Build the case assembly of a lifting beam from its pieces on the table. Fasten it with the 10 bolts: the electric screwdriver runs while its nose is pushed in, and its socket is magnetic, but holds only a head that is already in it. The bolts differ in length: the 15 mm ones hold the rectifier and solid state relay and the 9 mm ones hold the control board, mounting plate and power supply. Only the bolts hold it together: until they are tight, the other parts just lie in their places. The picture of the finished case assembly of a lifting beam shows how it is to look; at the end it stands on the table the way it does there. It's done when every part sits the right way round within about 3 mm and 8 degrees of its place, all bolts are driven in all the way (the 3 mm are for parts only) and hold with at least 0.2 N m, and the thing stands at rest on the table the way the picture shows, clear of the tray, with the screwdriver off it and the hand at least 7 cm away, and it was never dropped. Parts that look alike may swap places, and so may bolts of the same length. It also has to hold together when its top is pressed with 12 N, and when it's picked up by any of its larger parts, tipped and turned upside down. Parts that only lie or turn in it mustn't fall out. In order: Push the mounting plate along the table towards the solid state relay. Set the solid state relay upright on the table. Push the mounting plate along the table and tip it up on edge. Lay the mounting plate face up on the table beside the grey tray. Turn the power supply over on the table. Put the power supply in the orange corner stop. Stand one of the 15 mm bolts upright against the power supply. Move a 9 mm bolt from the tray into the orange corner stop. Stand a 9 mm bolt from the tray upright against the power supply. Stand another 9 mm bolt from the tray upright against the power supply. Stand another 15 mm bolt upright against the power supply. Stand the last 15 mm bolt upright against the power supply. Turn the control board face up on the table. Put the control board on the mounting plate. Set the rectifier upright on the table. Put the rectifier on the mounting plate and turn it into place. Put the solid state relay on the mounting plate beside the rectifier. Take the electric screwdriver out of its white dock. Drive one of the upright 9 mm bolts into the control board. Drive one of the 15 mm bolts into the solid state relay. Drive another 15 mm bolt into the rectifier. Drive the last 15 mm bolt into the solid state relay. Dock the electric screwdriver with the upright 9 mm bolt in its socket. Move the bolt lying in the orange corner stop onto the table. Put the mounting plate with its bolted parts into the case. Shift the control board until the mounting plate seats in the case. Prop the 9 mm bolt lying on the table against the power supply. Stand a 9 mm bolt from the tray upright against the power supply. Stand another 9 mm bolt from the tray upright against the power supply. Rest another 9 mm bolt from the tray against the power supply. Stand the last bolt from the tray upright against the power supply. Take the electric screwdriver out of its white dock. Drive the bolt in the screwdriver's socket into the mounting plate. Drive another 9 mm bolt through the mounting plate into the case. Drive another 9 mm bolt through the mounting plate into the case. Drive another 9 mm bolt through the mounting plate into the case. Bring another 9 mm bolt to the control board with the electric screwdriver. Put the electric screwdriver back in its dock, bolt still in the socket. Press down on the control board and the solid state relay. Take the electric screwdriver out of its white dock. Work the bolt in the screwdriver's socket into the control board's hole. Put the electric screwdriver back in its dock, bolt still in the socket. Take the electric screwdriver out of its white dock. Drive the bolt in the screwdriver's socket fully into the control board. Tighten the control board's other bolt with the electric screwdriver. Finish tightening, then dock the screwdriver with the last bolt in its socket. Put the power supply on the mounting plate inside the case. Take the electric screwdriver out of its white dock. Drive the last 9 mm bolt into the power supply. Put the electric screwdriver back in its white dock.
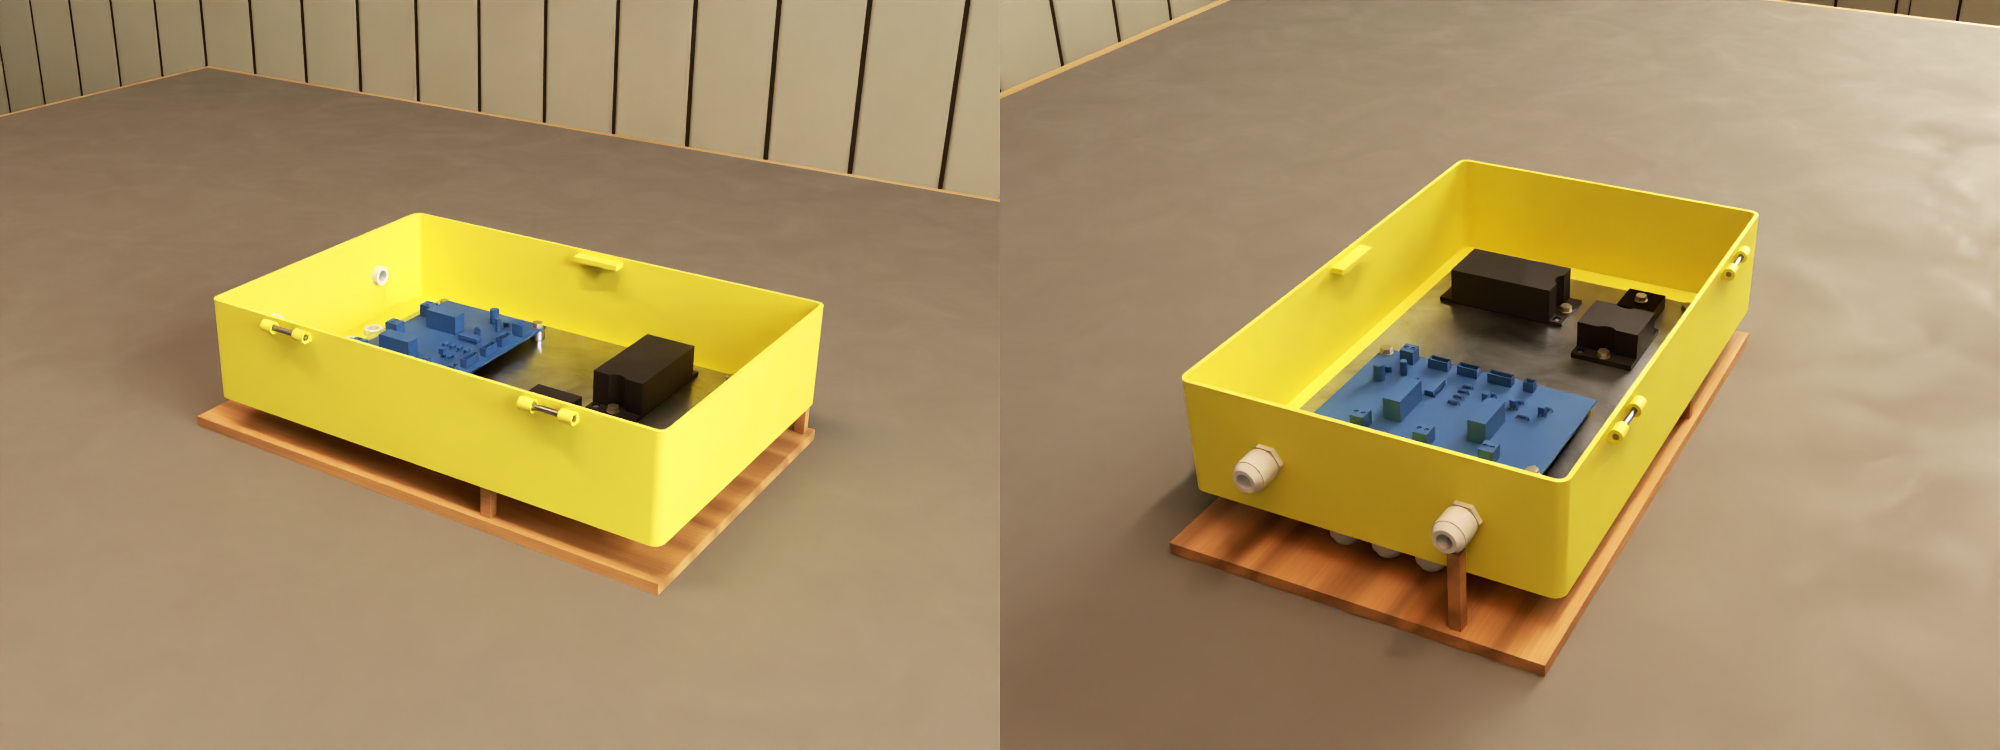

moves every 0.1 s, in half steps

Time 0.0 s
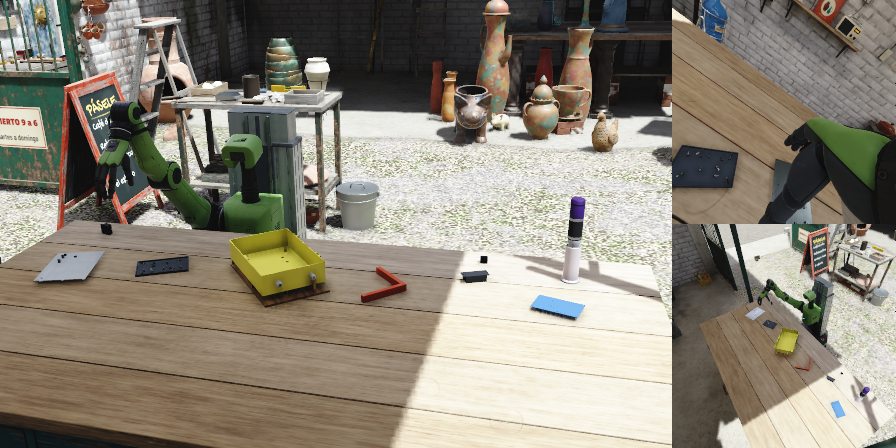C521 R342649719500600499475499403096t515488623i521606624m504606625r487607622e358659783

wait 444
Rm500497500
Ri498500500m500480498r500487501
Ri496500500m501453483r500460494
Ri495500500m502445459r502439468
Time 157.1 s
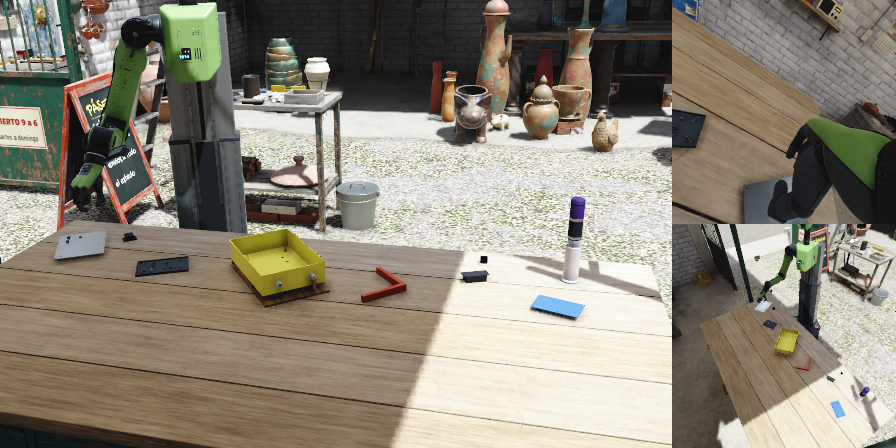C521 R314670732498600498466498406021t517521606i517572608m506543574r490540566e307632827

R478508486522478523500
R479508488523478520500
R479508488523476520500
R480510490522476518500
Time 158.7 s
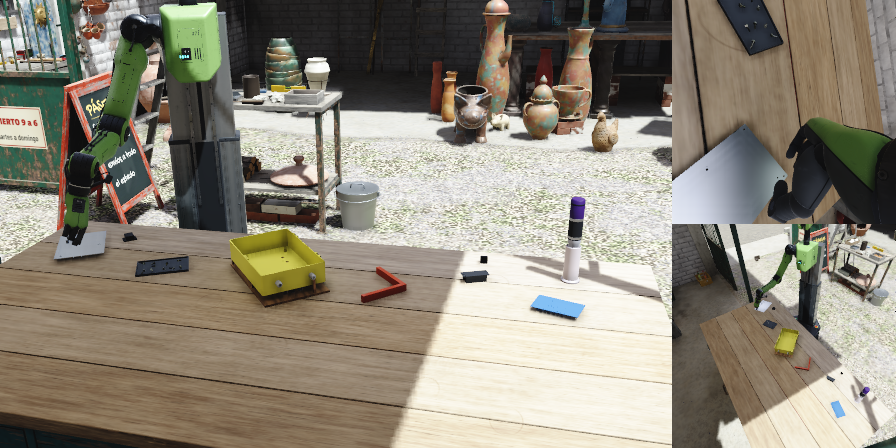C521 R299688725449580533525550417021t517521606i517572608m506543574r490540566e316625800

R500530500502496499500
R501522502
R500514500
R500506500
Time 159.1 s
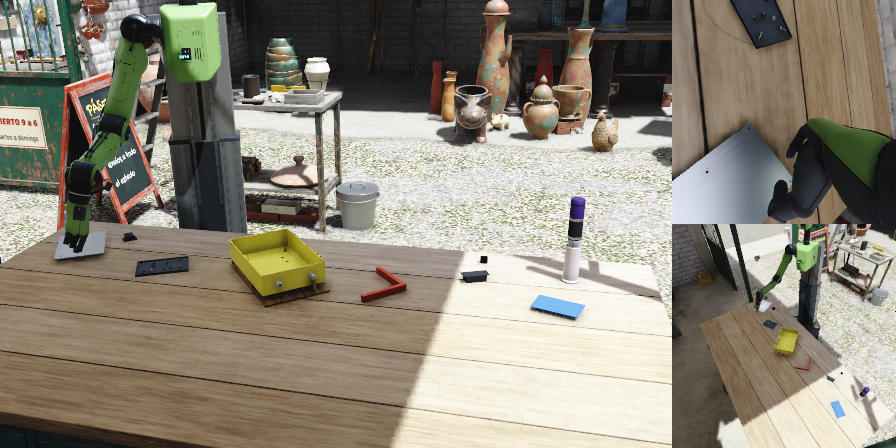C521 R299693725449580533527551418021t517521606i517572608m506543574r490540566e317625799

R502502499
hold
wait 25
R500500500498502501500
R502506504493504499500
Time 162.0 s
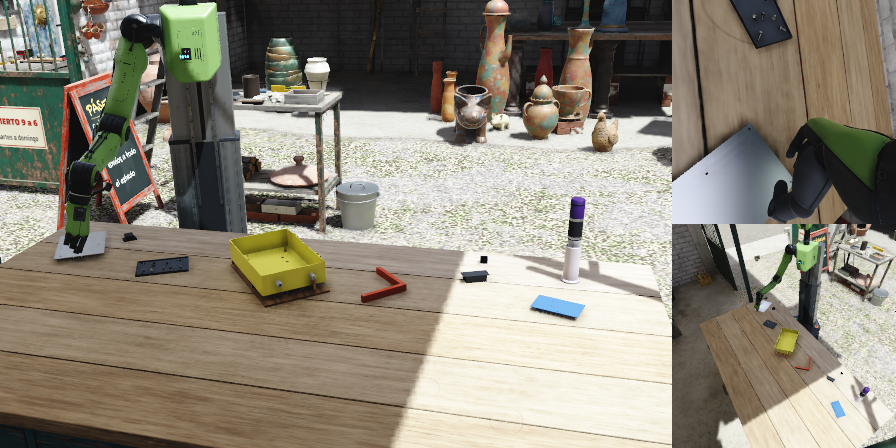C521 R299693725449580532527550418021t517521606i517572608m506543574r490540566e317625799

R503514505488508499500
R501522506492508497500
R501524502
R502524499499500498500
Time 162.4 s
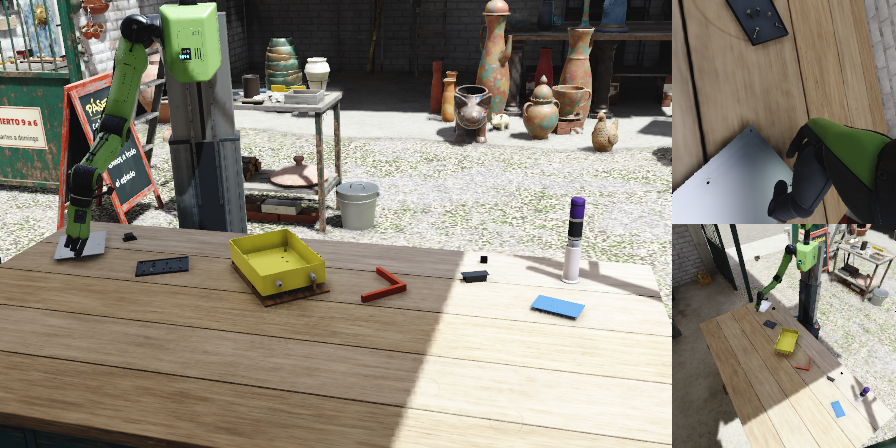C521 R299697726452582530524545414021t517521606i517572608m506543574r490540566e316626801

R502522499
R500516500
R500512500e501506497
R502508499
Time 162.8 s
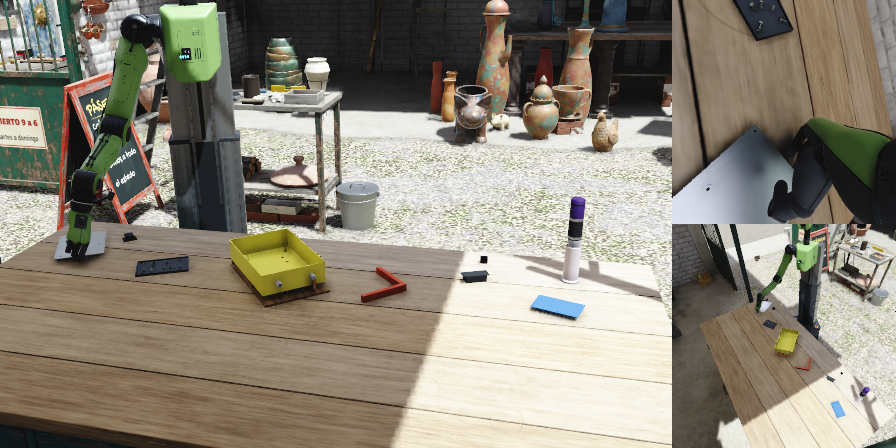C521 R299701726452583530524545414021t517521606i517572608m506543574r490540566e317626800

R502508499
hold
R501502502
hold
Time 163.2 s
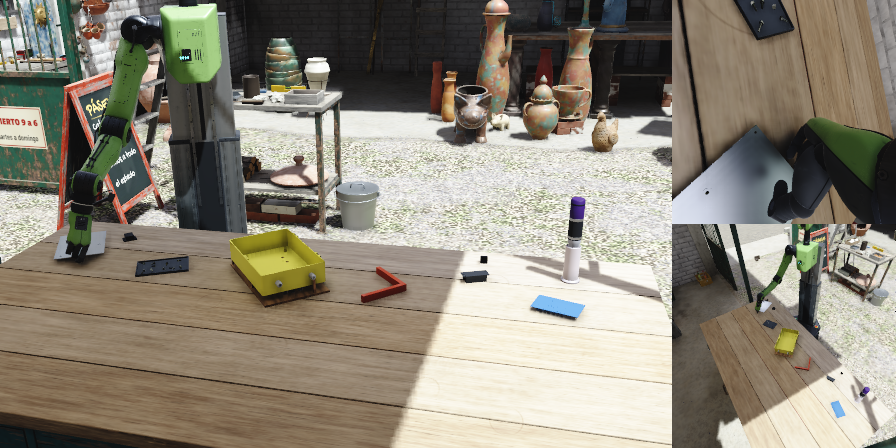C521 R300702726452583529524545414021t517521606i517572607m506543574r490540566e317627800

hold
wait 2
R499502503
R498502505
R497502508
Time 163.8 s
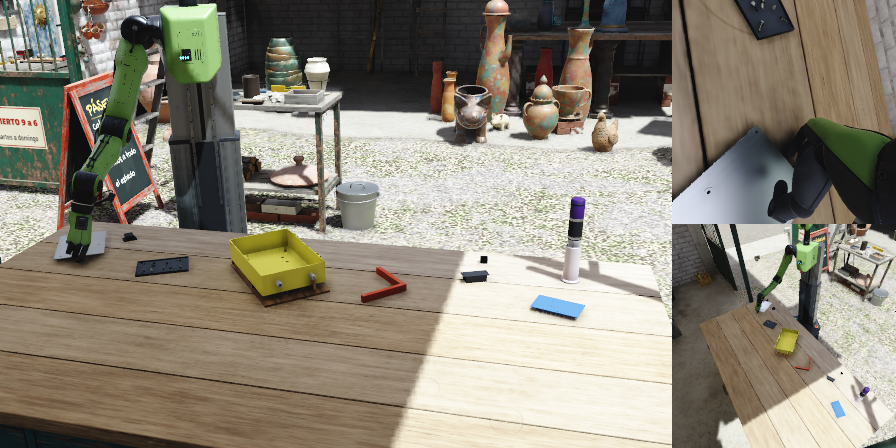C521 R300702726452583529524544414022t517521606i517573607m506543574r490540566e317627800

R496502511
R496502511
R495502509
R495500509505500502500
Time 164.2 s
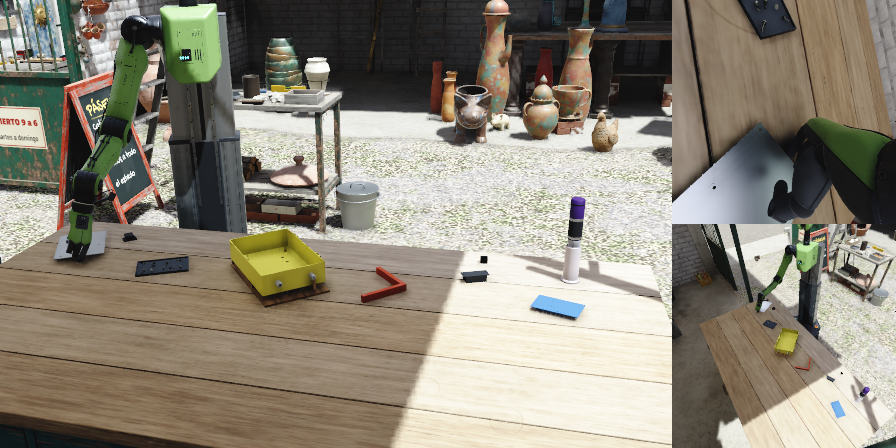C521 R299702728452583529524545414022t517521606i517573607m506543574r490540566e317628802

R494498507513500500500
R495498504520498500500
R495496504522498500500
R495496504524498500500
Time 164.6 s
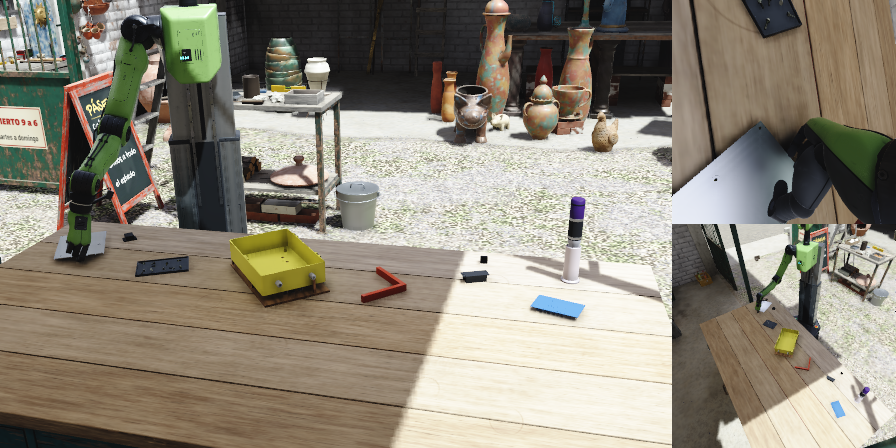C521 R299700728452579538525554420023t517521606i516575608m506543574r490540566e318625797

R494498507523500498500i500497500
R494498507520500500500
R495498509515500499500i501496500
R494498512i501495500
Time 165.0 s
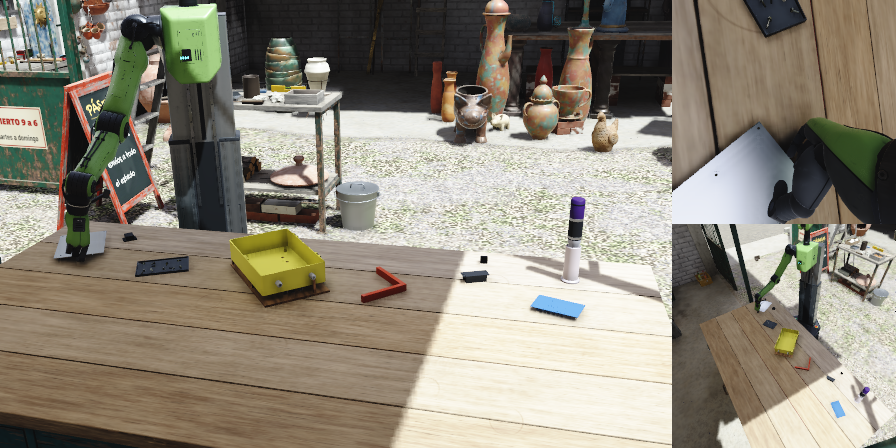C521 R299699728452574547526563426023t517521606i516574608m506543574r490540566e319620789

R494496512
R494492512i501495499
R495490509
R496488506501500502500
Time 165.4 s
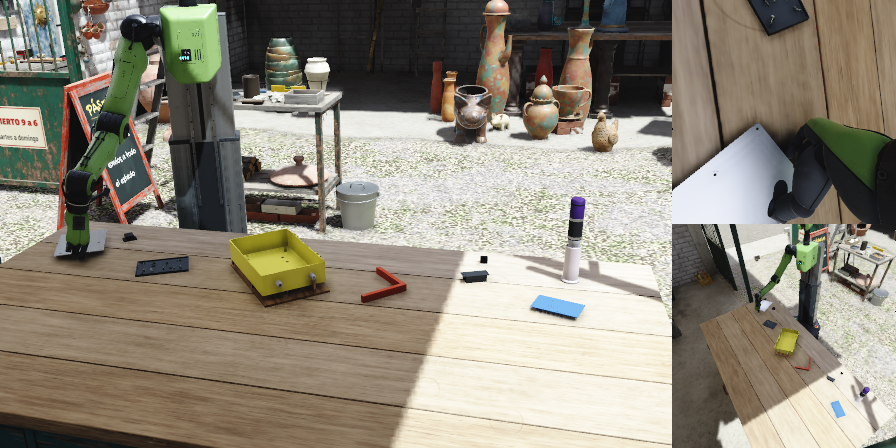C521 R298698730452574548525564427022t517521606i517573609m506543574r490540566e319621790

R498486505i501496498
R499486507
R498484505499500503500i500496498
R498484505i500500499
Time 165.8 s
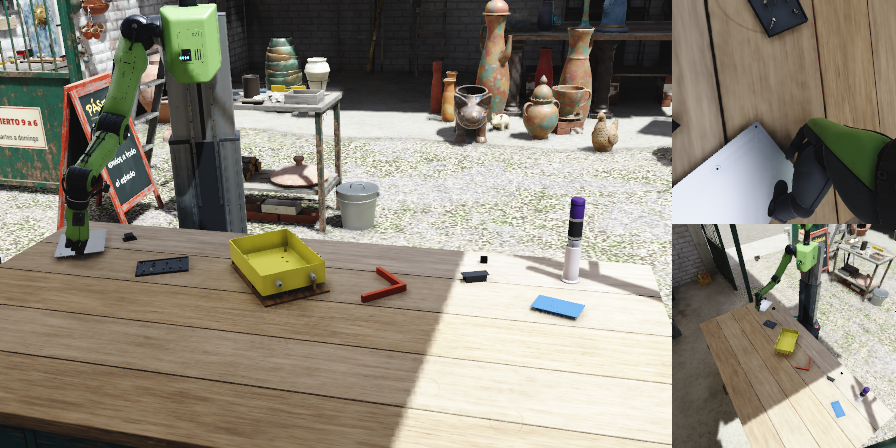C521 R298695731451573547524564427020t517521606i517569607m506543574r490540566e318622793

R500484504i499503500
R500490504i500503501
hold
Ri500501501
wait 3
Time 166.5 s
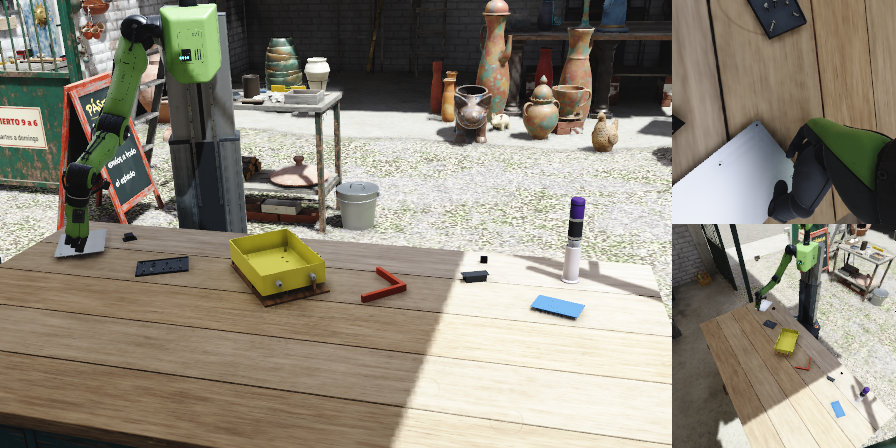C521 R298693732451573548524564427022t517521606i517572608m506543574r490540566e317623795

R502496495
R503490488
R506488484
R504492489
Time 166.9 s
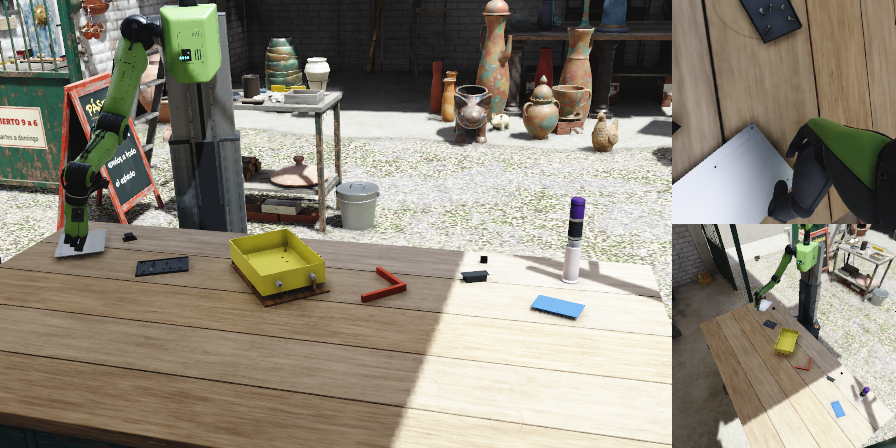C521 R299692729451573548524564427022t517521606i517572608m506543574r490540566e317622793

hold
R500500500
hold
hold
hold
hold
hold
hold
R500500500500500500500
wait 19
R500502500496500500500
R499510503483502501500
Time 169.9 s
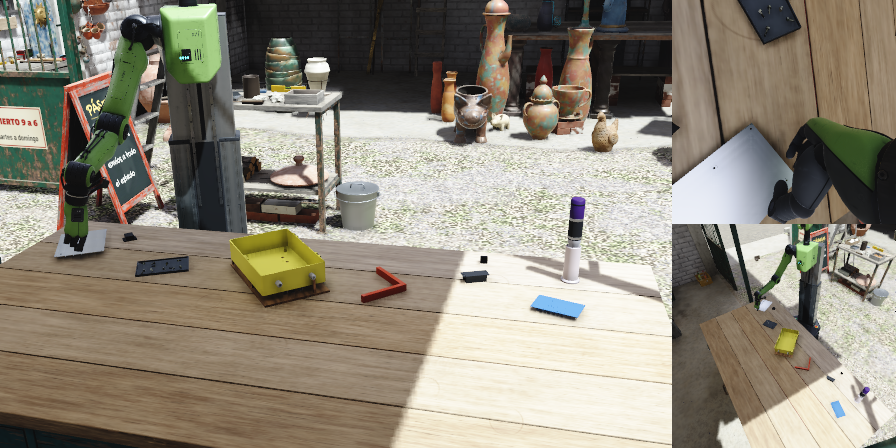C521 R299692729451574547524563426022t517521606i517572608m506543574r490540566e317622793

R496518506473502504500
R498516510468502502500
R502514508471502500500
R503518505482500500500
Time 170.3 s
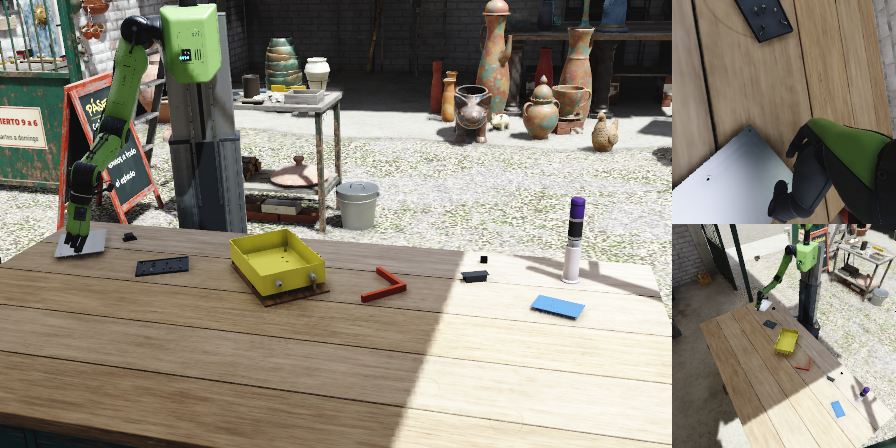C521 R298695730451581532522547415022t517521606i517572608m506543574r490540566e315628805

R500524500
R501524497499500498500
R502520499
R500514500
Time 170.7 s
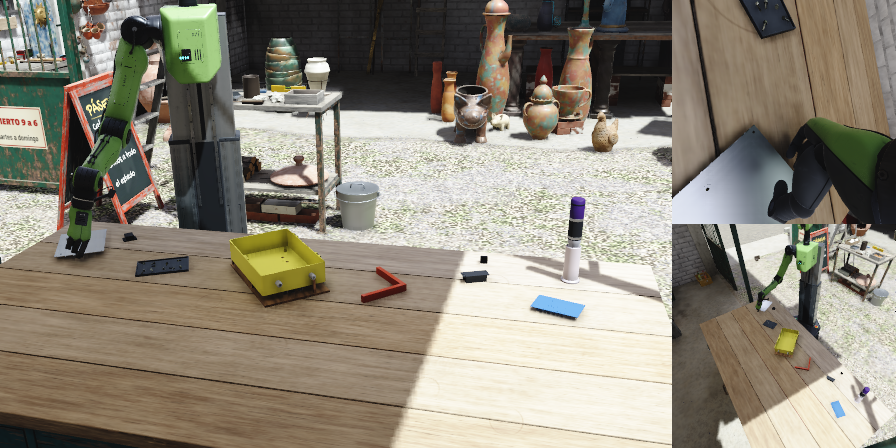C521 R298700730452582530523545414022t517521606i517572608m506543574r490540566e315629805

R501512502
R502510499
R502506499
hold
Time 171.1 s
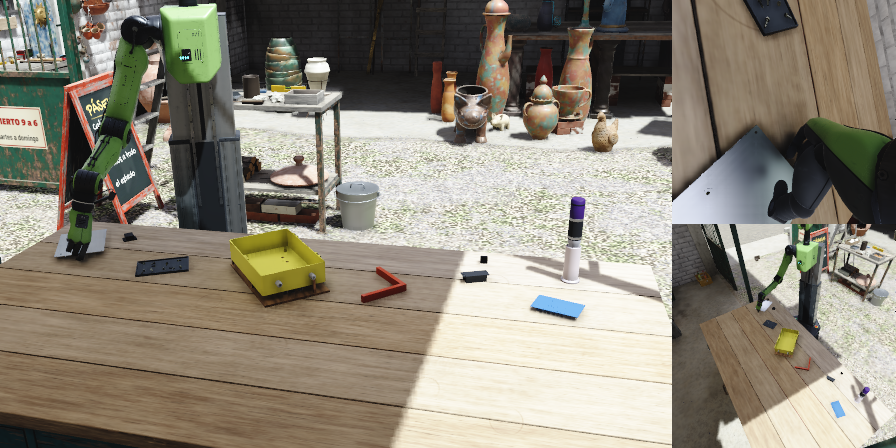C521 R299702730452583529523544413021t517521606i517572608m506543574r490540566e316629804

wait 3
Ri500502500
hold
R499502503
R498502505
R497502508
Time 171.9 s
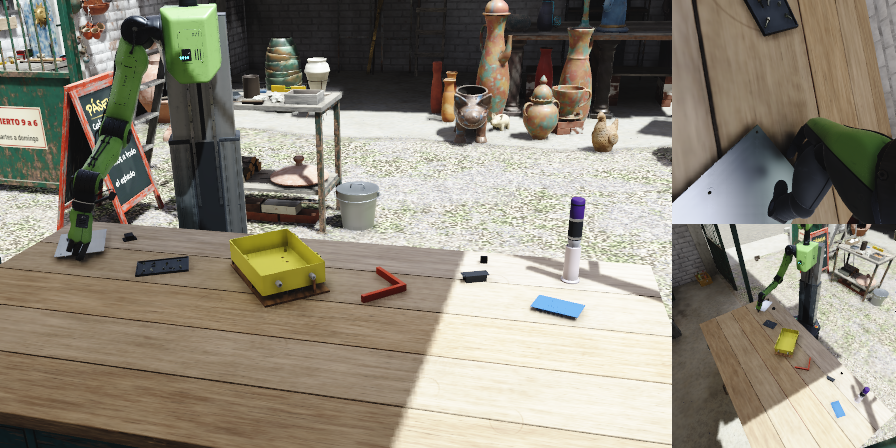C521 R299702730452583529523544413022t517521606i517573607m506543574r490540566e316629805

R498502510
R496504511
R496504511
R495502509507500501500
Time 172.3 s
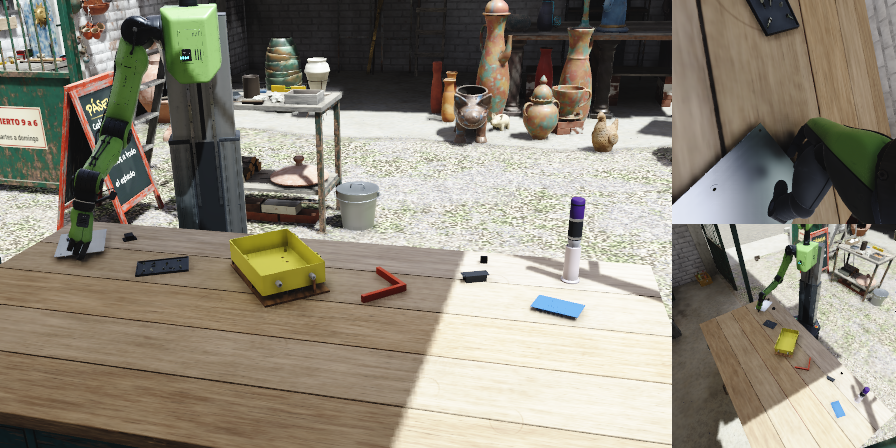C521 R299702731452583529523544413022t517521606i516574607m506543574r490540566e315629807

R494500507516498501500i500499501
R495498504522498500500
R496498506524498500500i500498500
R494498507524500500500
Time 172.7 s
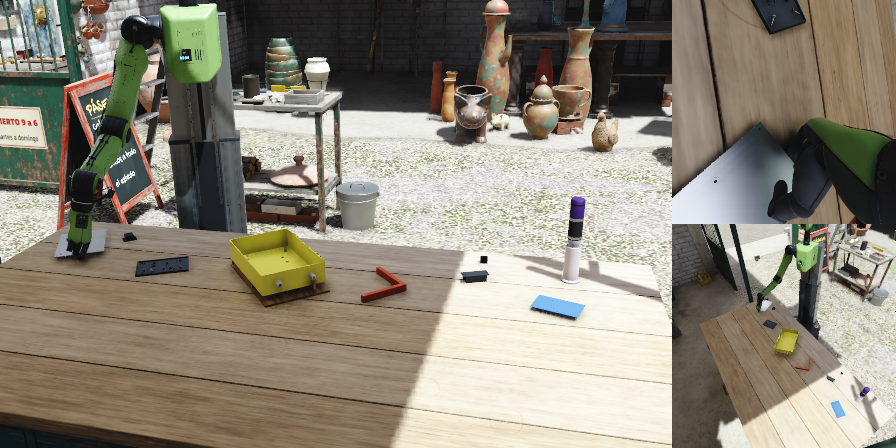C521 R298700731451578539524555420023t517521606i516574608m506543574r490540566e316627801

R494498510524500500500i500497500
R494498510520500500500
R494500512515498499500i501496500
R494498512i501496499
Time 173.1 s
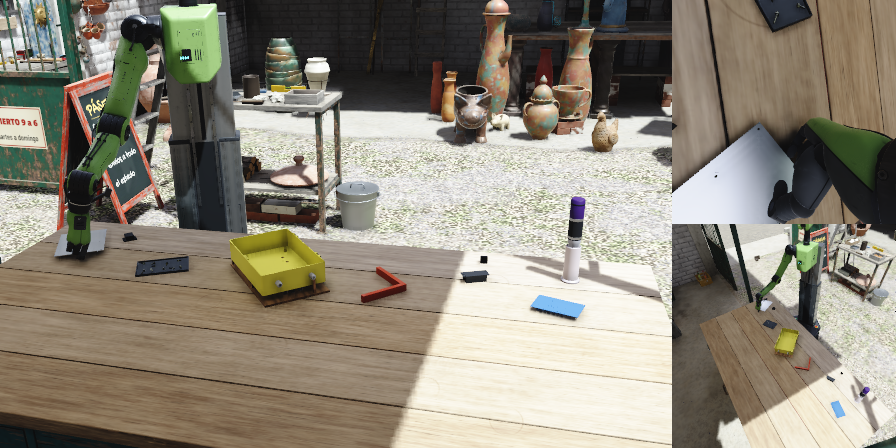C521 R298699732451574546524563426022t517521606i516574608m506543574r490540566e318624794

R495496513i501496499
R495494513503500501500
R495490509501500502500i501495499
R496486506
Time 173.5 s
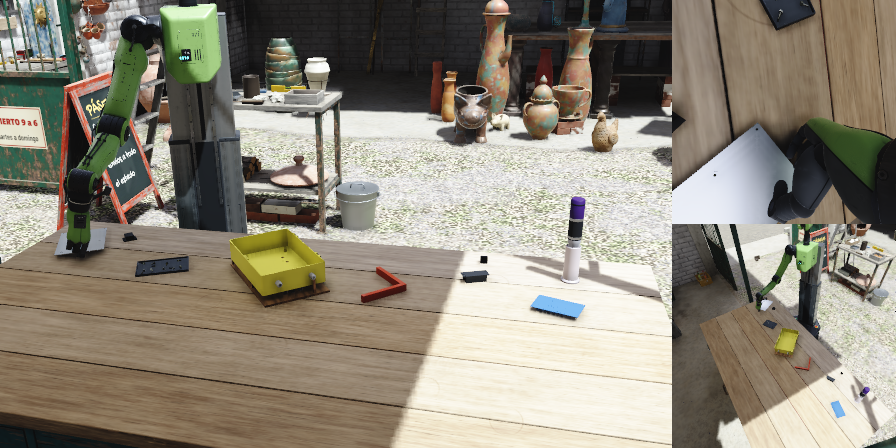C521 R297698734451573547524564427021t517521606i517571608m506543574r490540566e317624796

R498486505i500496499
R498486505i500502500
R498486505501500502500
R498486505i500503500
